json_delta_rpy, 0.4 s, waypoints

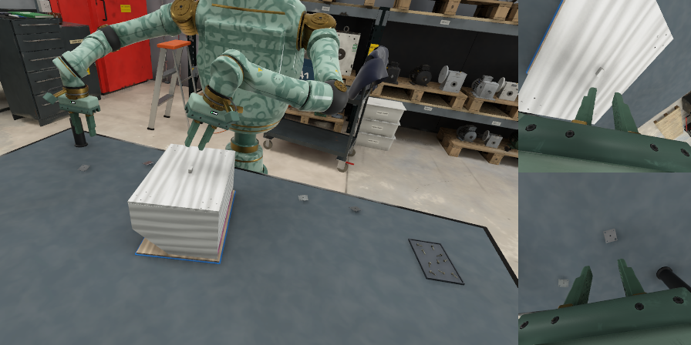R 416 -435 141, 0 0 -100, 8 -100 0, 42. L 509 25 241, 14 -37 -92, 60 -70 37, 27. Base. Camera 1128 355 574, -84 -20 -51, -29 95 10

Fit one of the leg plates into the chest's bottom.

{"right": {"position": {"x": 6.4, "y": -21.7, "z": -99.4}, "rotation": {"roll": -0.5, "pitch": -0.5, "yaw": 1.8}}, "left": {"position": {"x": -27.2, "y": 16.0, "z": 23.5}, "rotation": {"roll": -19.4, "pitch": 6.4, "yaw": 15.1}}, "base": {"forward": 0.0, "left": -0.1, "turn_left": 0.0}}
